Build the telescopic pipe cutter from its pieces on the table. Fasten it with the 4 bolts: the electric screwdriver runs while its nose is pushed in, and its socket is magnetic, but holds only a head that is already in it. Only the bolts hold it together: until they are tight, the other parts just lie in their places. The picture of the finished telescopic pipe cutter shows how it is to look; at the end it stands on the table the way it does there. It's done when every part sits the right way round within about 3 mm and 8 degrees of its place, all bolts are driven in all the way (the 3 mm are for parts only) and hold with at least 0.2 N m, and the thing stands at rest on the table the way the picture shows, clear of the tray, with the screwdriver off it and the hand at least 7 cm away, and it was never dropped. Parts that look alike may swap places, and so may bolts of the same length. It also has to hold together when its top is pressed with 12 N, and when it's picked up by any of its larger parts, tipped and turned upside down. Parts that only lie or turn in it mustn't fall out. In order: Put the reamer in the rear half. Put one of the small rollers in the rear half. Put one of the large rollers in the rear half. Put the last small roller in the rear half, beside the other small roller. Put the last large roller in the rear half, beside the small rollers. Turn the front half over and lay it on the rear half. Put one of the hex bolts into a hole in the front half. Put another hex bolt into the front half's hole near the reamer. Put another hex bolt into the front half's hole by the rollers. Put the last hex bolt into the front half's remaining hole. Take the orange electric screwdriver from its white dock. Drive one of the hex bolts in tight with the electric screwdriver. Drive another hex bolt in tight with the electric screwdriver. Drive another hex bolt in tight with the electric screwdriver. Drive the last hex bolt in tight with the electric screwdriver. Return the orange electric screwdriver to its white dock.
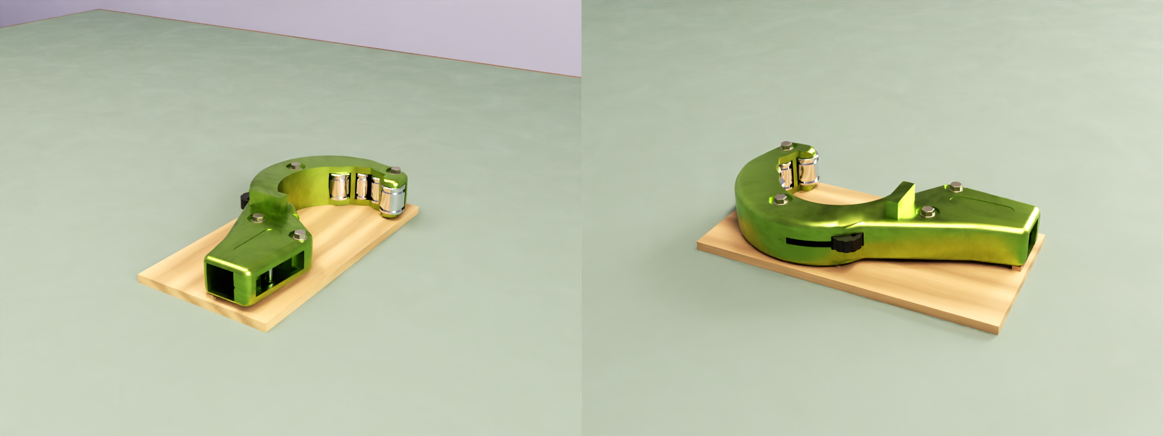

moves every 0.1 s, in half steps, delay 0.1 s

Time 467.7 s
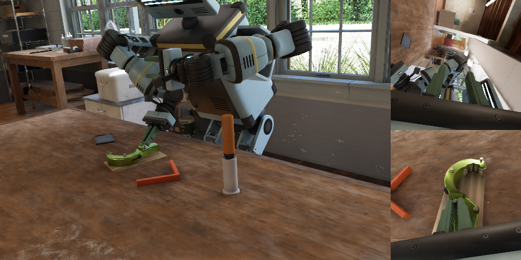C518 R445615578451561437422501562008e418531634 L461542541431500573500400500038e566529535

R500500500
hold
hold
hold
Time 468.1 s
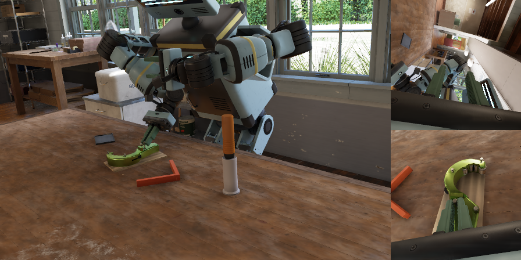C518 R445615578451561437422501562008e418531634 L460542541431500573500400500038e566529535

hold
hold
hold
hold
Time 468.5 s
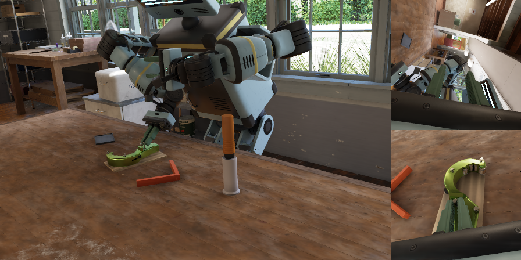C518 R445615578451561437422501562008e418531634 L461542541431500573500400500038e566529535

hold
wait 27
R500502502
R498502504
R498504504
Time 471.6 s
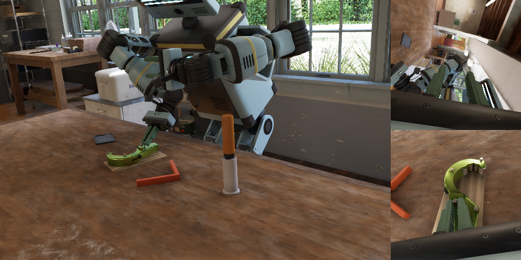C518 R445615578451561437422501562008e418531634 L461542541431500573500400500038e566529535

R496504500
hold
R498506498
hold
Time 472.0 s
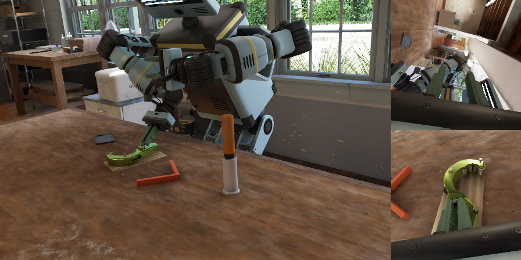C518 R445615578451561437422501562008e418531634 L461542541431500573500400500038e566529535

R500500500
R500502498
hold
R500502500
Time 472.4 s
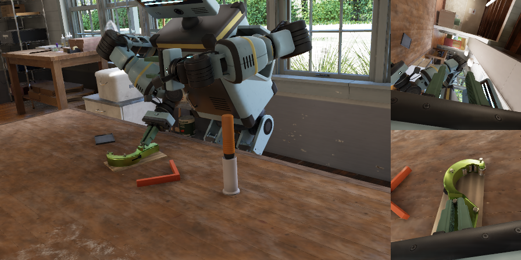C518 R445615578451561437422501562008e418531634 L460542541431500573500400500038e566529535

hold
hold
hold
R500502500
R500504500
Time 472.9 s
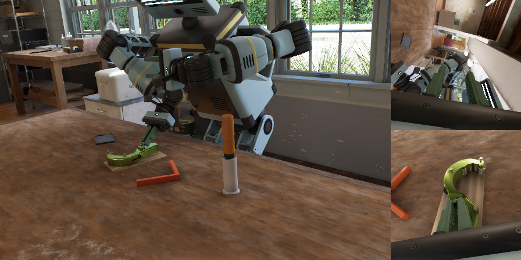C518 R445615578451561437422501562008e418532634 L461542541431500573500400500038e566529535

hold
R500502500
hold
hold
hold
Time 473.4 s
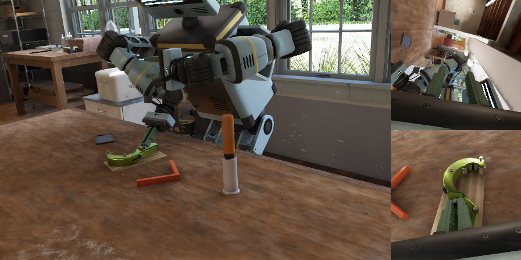C518 R445616578451561437422501562008e418532634 L461542541431500573500400500038e566529535

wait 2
Re469544513
hold
R500502500
R500502500
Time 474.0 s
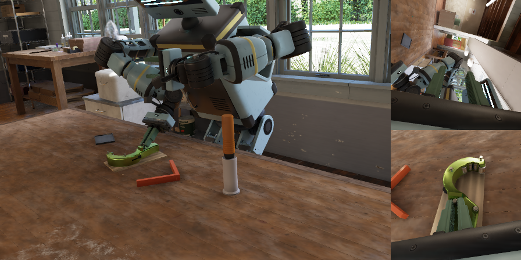C518 R445616578451561437422501562008e414538635 L460542541431500573500400500038e566529535

R500504500
hold
hold
hold
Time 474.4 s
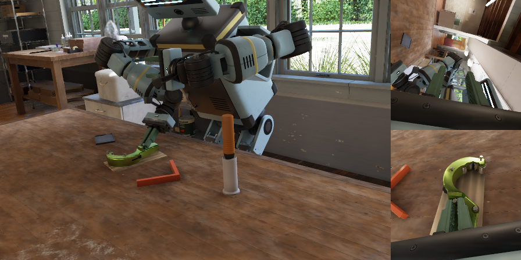C518 R445617578451561437422501562008e414538635 L460542541431500573500400500038e566529535

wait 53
R500500500500500500515 L500500500500500500512
R500500500500500500505 L506500495
L517500485498500498500
R500496500 L536502473491500491500e524508504
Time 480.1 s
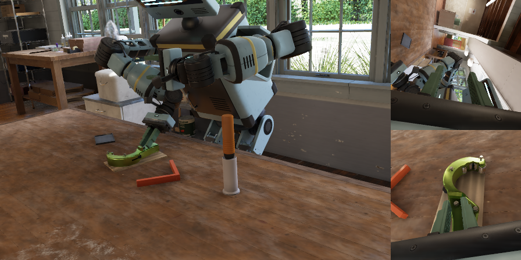C518 R445616578451561437422501562015e414538635 L461542541431500573500400500050e567529535

R500490500 L553504462481500482500e532510507
R498478498 L562508453470500471500
R494468498502498500500e493470509 L563506447461500465500e517482507
R476470494506482497500 L563506447457500460500e510484505
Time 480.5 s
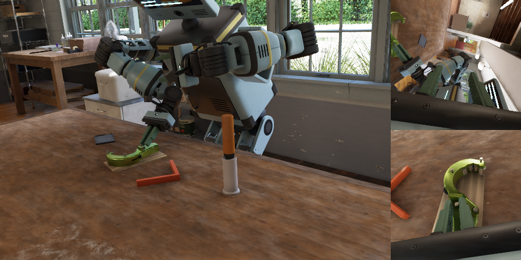C518 R445614578451561437422501562013e413537636 L472543533433519571487402514050e572530536

R458482493514460495487 L565514447457500456500e504486504
R450492494516448495500 L564516449455500456500e500486502
R454498492512444495500 L564516453453502456500
R460510493506442495500e431502583 L566524451455502456500
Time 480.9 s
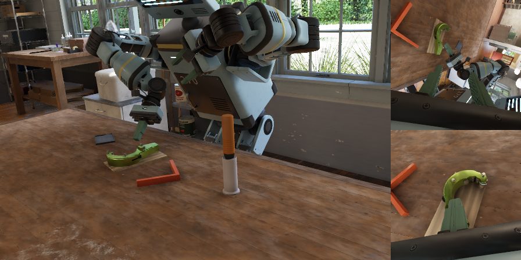C518 R437609576469568433409499541000e403527647 L486545521445560558458420543050e574527537

R463518491502440496500e429536584 L566528451455500456500e498492502
R465522491496440498500e437556581 L564528453455500456500
R471528492490442497500e452560566 L562530453455502458500e504488504
R478538496490454497500e468560546 L560540453455502456500
